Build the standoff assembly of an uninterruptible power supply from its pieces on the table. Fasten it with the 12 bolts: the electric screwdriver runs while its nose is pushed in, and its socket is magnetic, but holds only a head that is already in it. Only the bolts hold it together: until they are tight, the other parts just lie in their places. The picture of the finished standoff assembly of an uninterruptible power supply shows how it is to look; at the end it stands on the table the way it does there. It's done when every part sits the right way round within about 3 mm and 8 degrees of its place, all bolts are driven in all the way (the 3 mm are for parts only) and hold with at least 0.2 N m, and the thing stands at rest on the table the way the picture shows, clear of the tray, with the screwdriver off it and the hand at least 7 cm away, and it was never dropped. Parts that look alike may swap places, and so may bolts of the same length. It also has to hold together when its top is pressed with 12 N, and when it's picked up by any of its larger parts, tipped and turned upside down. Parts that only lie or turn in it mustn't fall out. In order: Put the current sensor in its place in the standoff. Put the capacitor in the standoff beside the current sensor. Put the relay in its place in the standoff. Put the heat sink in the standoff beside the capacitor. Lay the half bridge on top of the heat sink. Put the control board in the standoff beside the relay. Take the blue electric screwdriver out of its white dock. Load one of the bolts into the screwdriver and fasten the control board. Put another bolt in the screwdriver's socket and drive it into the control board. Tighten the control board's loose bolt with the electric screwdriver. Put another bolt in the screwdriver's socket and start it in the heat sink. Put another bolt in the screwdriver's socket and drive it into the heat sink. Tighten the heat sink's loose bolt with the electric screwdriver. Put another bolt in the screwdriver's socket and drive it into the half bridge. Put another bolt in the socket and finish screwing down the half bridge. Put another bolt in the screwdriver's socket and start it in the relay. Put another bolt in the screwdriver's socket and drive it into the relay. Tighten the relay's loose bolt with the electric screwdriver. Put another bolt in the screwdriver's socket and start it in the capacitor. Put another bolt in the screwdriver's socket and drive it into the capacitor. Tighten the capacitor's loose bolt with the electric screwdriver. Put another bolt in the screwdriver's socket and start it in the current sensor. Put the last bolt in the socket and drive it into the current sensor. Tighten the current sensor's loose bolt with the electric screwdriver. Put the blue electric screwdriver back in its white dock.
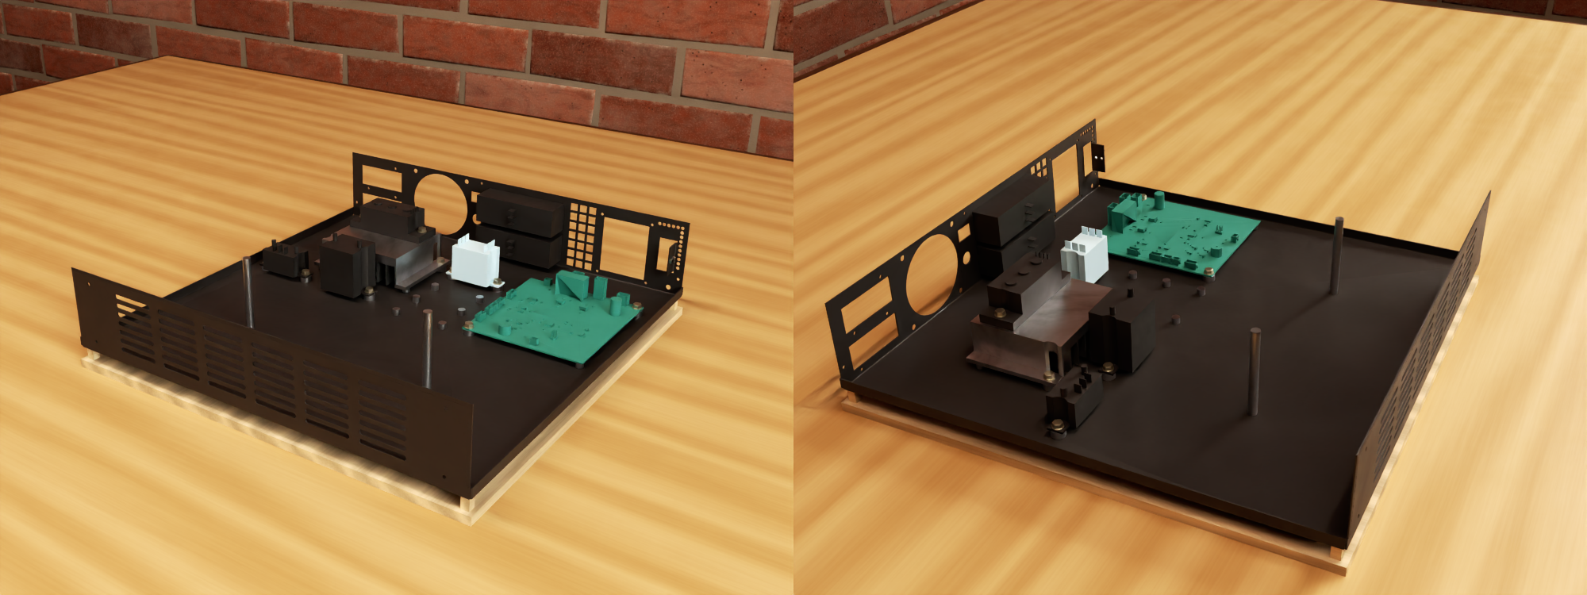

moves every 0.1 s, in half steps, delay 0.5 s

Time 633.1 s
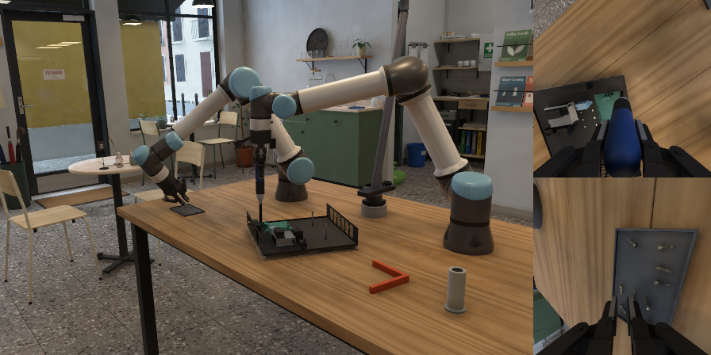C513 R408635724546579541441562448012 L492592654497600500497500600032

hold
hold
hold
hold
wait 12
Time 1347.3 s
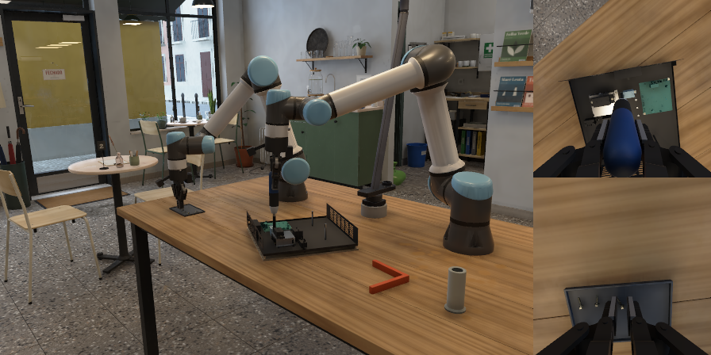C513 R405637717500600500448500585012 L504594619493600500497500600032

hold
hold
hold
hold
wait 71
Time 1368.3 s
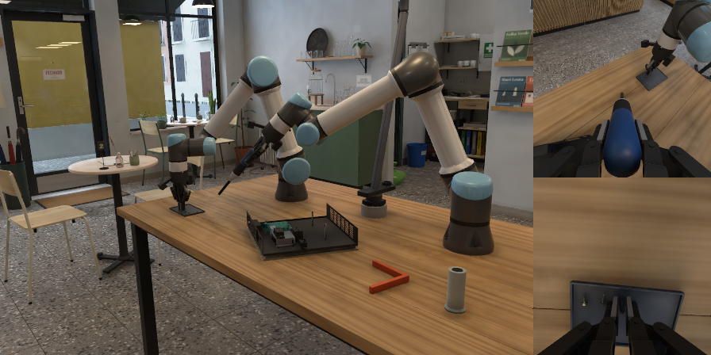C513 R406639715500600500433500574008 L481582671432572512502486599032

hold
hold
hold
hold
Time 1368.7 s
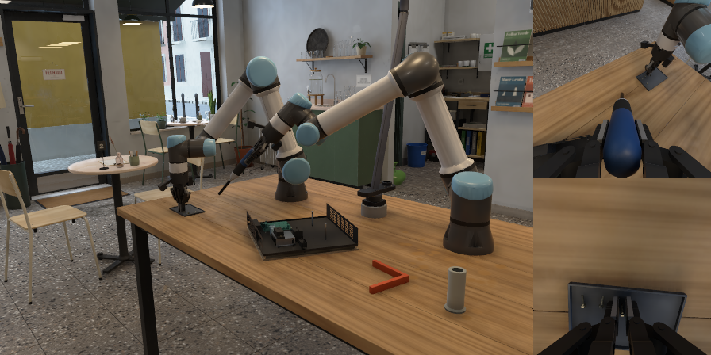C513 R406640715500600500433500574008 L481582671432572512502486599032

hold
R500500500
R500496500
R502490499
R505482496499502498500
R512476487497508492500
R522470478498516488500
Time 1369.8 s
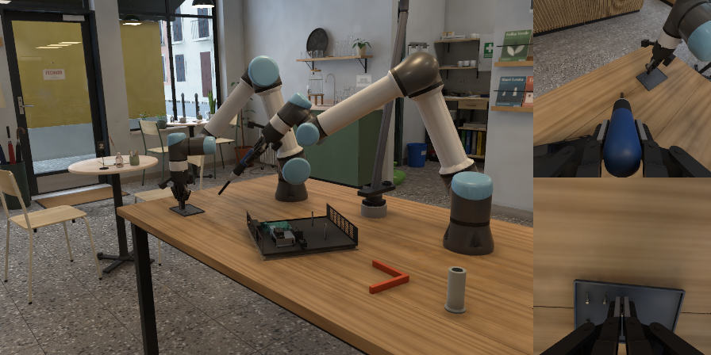C513 R407638714501600499434501575002 L481582671432572512502486599032

R568470434505546460500
R569472431509544459500
R568474434511542458500
R566472434513542457500
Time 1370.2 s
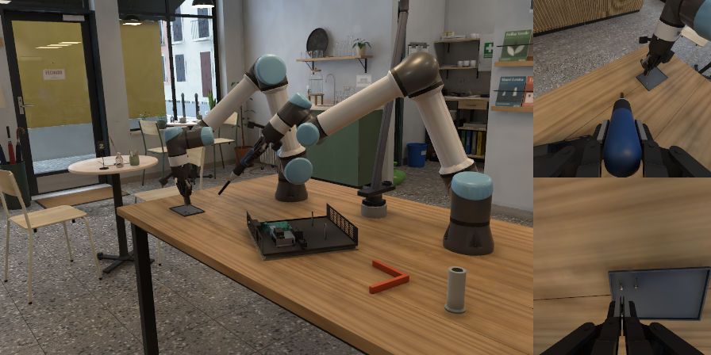C513 R416631706516599497452510587002 L481582671432572512502486599032

R558476442512536462500
R547480452512528468500
R535484462510522475500
R522492478505514483500
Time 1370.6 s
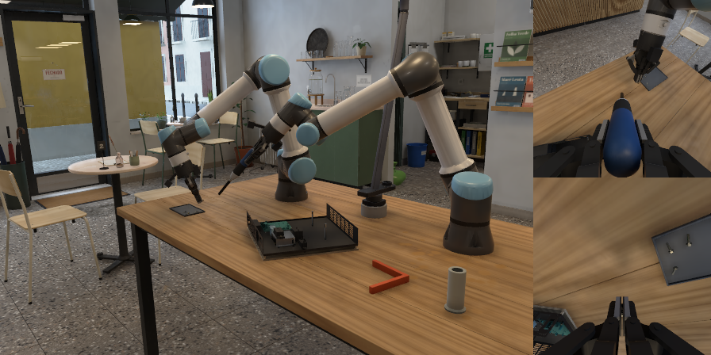C513 R431624691541591493487514598002 L481582671432572512502486599032

R512496487503508490500
hold
hold
hold
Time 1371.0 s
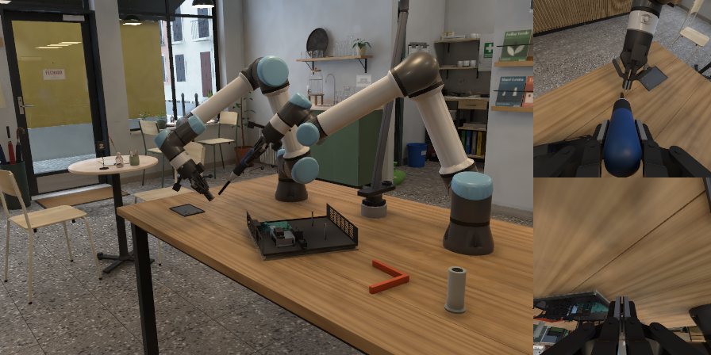C513 R443619680560579489514503599002 L481582671432572512502486599032

hold
hold
hold
R500498500
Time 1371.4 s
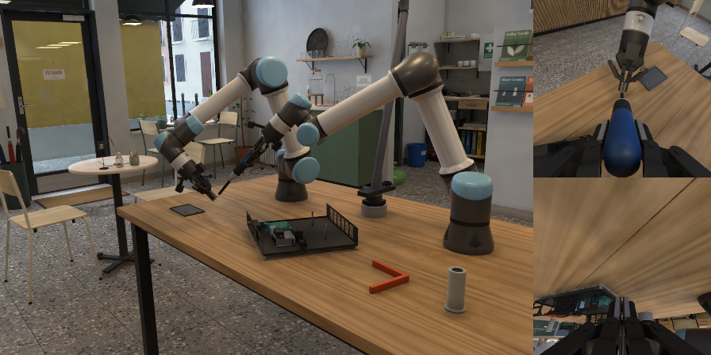C513 R445618677564576487519500598002 L481582671432572512502486599032

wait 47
L500500500
L496502499
L492506501
L492506503
L494504502
L497500499
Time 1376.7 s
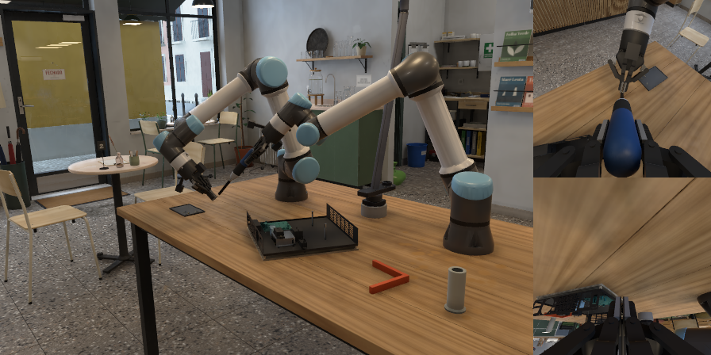C513 R445618677564576487519500598002 L481582671432572512502486599032

L499500498
hold
L501502502
L501500504
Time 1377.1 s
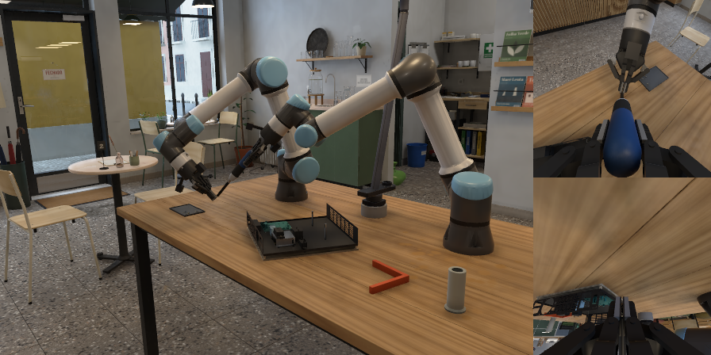C513 R445618677564576487519500598002 L480583671432572512502486599032

R500500500 L499498503
hold
L497498499
L499498498
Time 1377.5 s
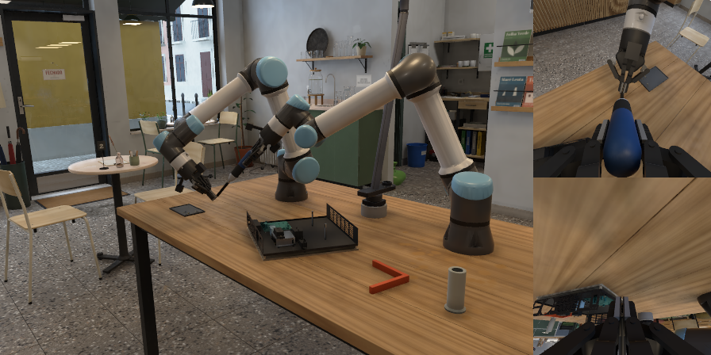C513 R445618677564576487519500598002 L479584671432572512502485599032

L499500498
hold
L498502501
hold
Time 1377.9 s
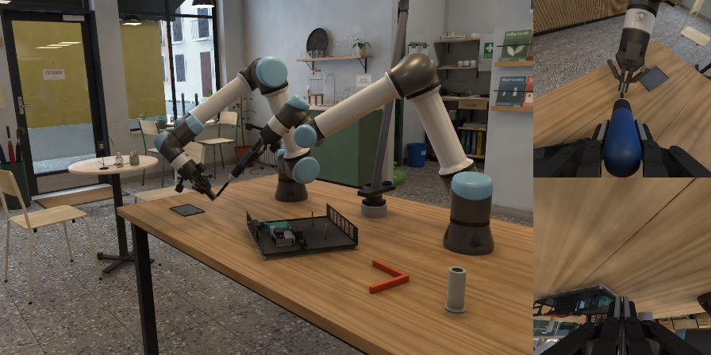C513 R445618677564576487519500598002 L479584671432572511502486599032

hold
hold
hold
hold
hold
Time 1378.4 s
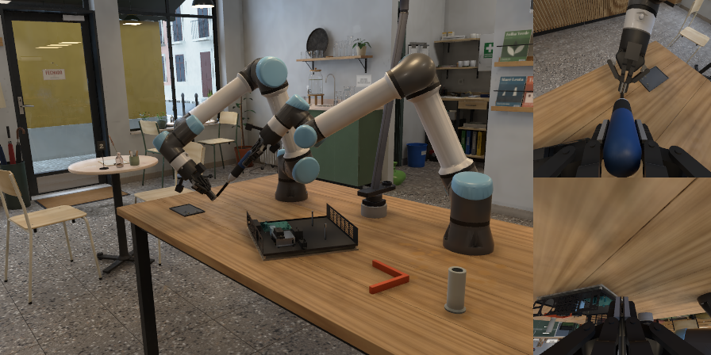C513 R445618677564576487519500598002 L479584671432572512502486599032

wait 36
L496502501
L494506502
hold
L496506501
L494506502
hold
L496506499
hold
L498502501
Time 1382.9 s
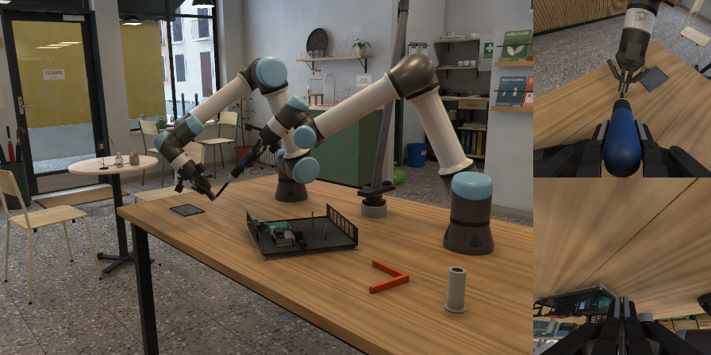C513 R444618677564576487519500598002 L479584671432572512502486599032

L500498500
hold
hold
hold
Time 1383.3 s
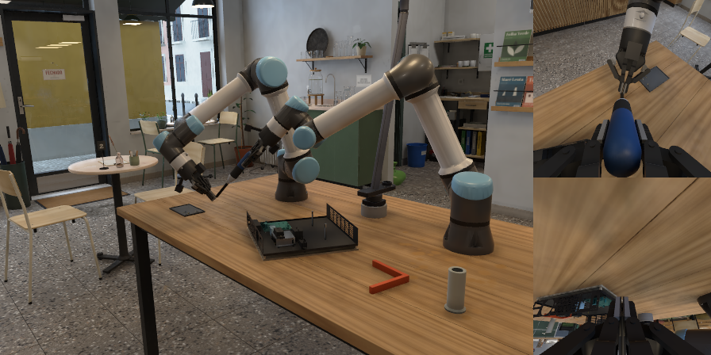C513 R444619677563576487519500598002 L478585671432572512502486599032

hold
hold
hold
hold
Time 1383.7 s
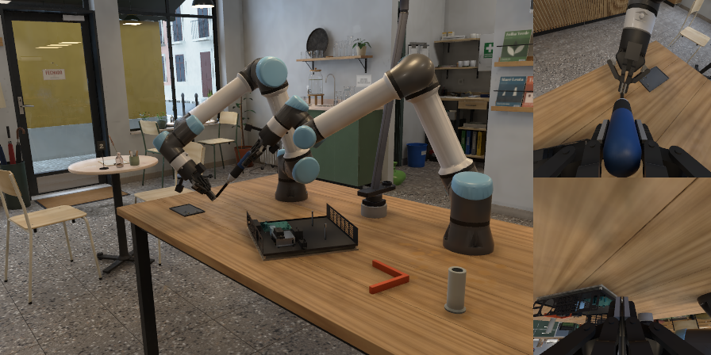C513 R445618677564576487519500598001 L478584671432572512502486599032

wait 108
R502500499499500498514
R502500499499500498506 L500502500
hold
hold
hold
hold
hold
R498496501 L502494499
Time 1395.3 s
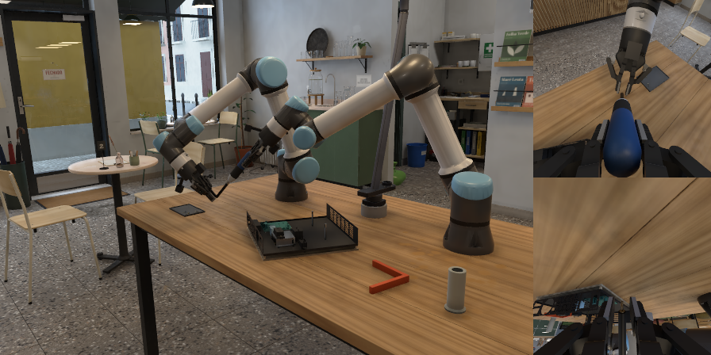C513 R445618677564576487519500598010 L478585671432572512502486599032

R492492503 L506490498
R482492509498500505500 L513484495500500500500
R471496519494500513500 L521480488499500496500
R457502530488500521500 L531476472497500492500
R444512541483498531500 L540476456499500490500
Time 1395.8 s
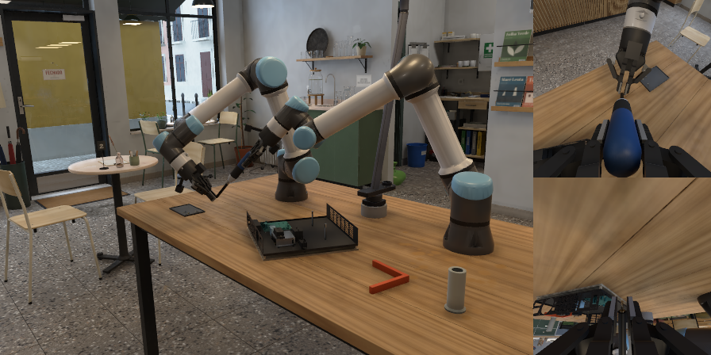C513 R445618677564575487519500598012 L478585671432572512502486599032

R436526554479498541500 L546478439497500484500
R431534562477498548500 L551482427495500479500
R426538566476498553500 L554484418496500476500
R429538563478498552504 L555490415495500474500
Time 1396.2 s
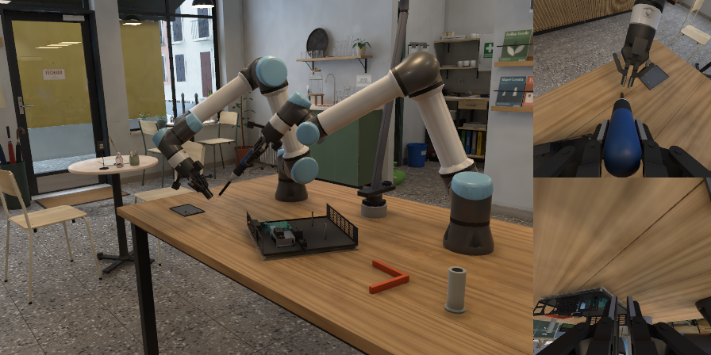C513 R440617680559579485519505598012 L482581669433574511502486599032

R439540555481500547500 L554492413493500475500
R450540545486500539500 L556496411493498473500
R468536528490500527497 L556498412494498472500
R481530517493500517500 L556498411494500472500
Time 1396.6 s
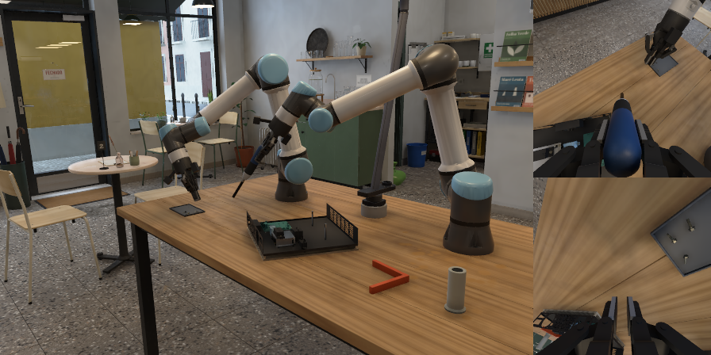C513 R425623692533590471513526596012 L492577655444582510500488599032

R490520508497500510500 L556498411494500472500
R496514501 L555500409493500475500
L552502414494500477500
L547506424494500477500
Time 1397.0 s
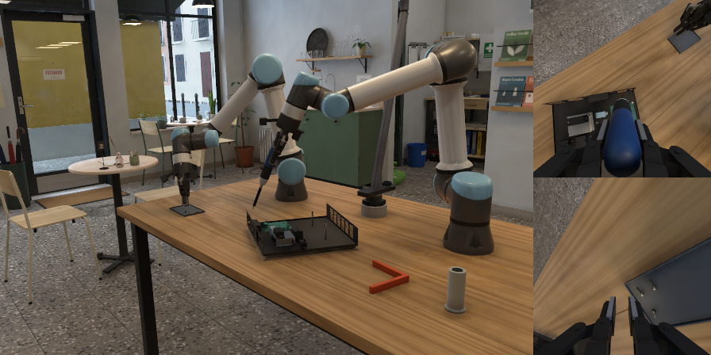C513 R412631704506591459501541591016 L505576636461592506498493600032

L538514440495498480500
L529524456497498484500
L516534473497500491500
L506538487
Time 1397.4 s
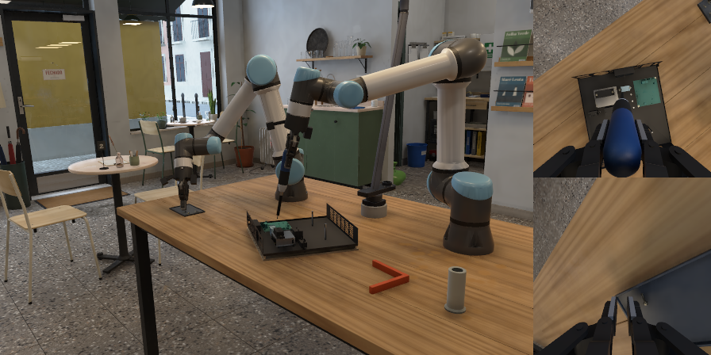C513 R410636705501590457499543590013 L517576617479598503498496600032

L501534497499500498500
L501528502
L499516503
L500510500
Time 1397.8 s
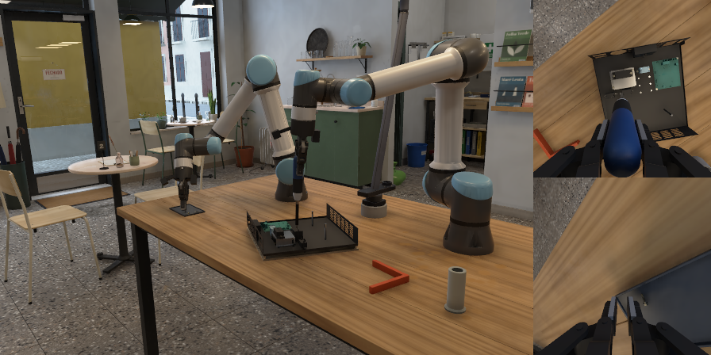C513 R410636705501590457499543590013 L524580605491600500497499600032

L500504500
hold
hold
hold
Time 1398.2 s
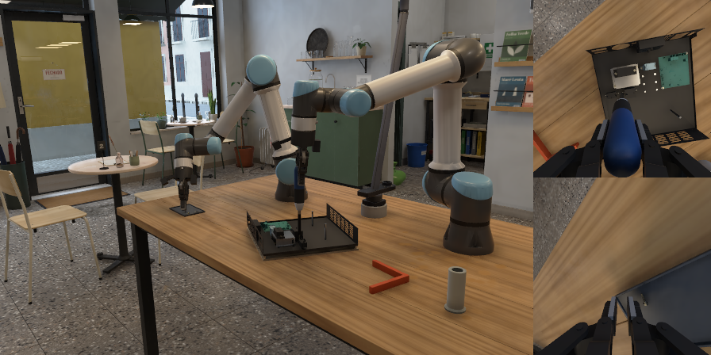C513 R411636705501590457499543590013 L525588604493600500497500600032

hold
hold
hold
hold
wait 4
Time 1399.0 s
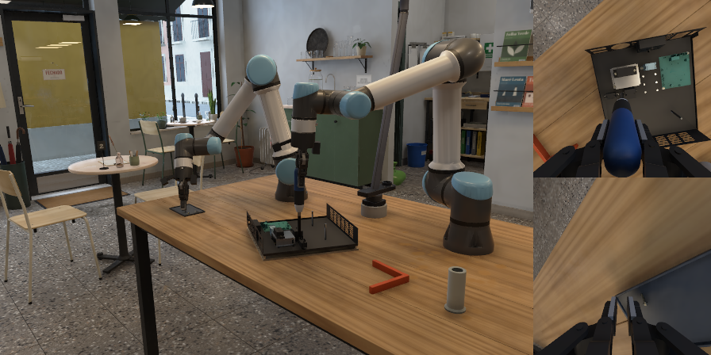C513 R410636705501590457499543590013 L525589604493600500497500600032

hold
hold
hold
hold
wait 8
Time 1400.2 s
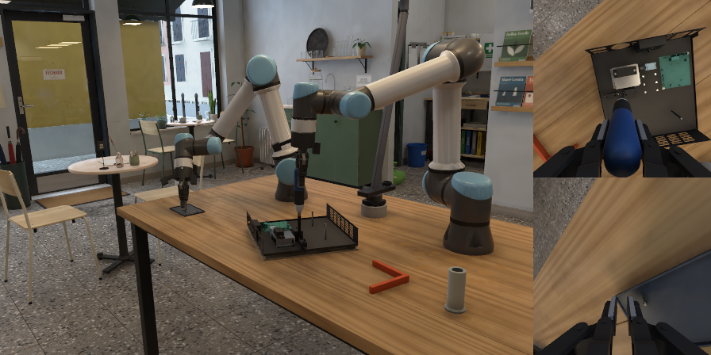C513 R411636705501590457499543590013 L525589604493600500497500600032

hold
hold
hold
hold
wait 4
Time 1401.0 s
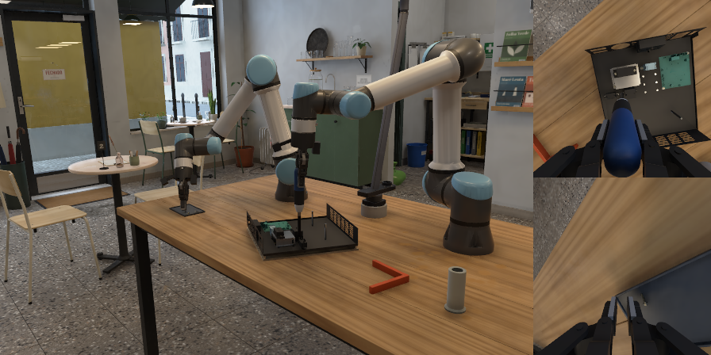C513 R411636705501590457499543590013 L525589604493600500497500600032

hold
hold
hold
hold
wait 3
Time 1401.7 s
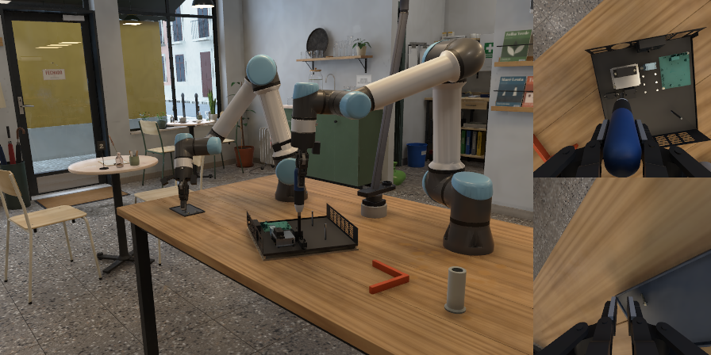C513 R411636705501590457499543590013 L525589604493600500497500600032

hold
hold
hold
hold
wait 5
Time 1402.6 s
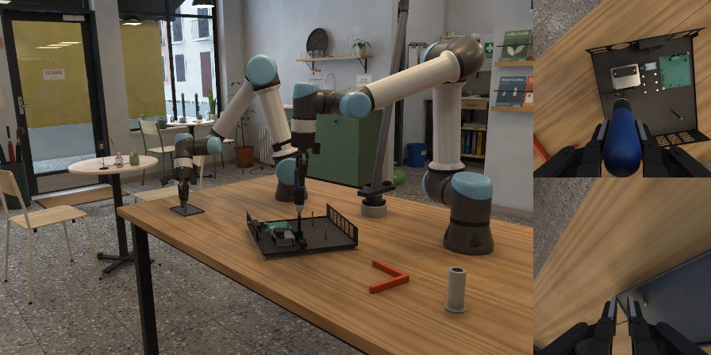C513 R411636705501590457499543590013 L525589604493600500497500600032

hold
hold
hold
hold
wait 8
